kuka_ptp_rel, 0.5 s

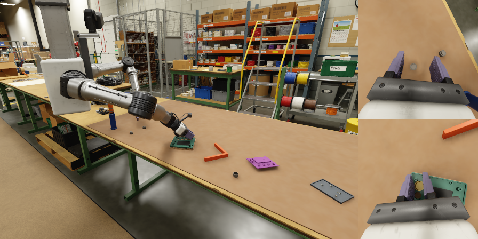R joints 79 47 -113 101 17 -58 -78, 611 -292 43, 75 -16 -65, -21 -98 -1, 22. L joints 100 31 -137 120 -42 -1 -63, 393 33 85, -1 -76 -65, -100 2 0, 60. Torso joints 282. Base. Camera 170 -1258 537, 34 88 -35, 93 -37 -2

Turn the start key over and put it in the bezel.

R: PTP_REL {A1 -0.42, A2 -0.27, A3 0.02, A4 -0.27, A5 -0.36, A6 0.01, A7 0.33}
R: GRIP(36.9)
